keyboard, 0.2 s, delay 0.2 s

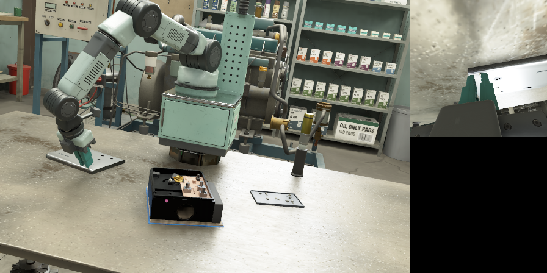R -300 459 1254, 23 85 47, -89 -2 45, 10. Camera 501, 4 26 97, 99 -14 0

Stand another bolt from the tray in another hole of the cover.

> d32 r21 s23 k3 q5 j1
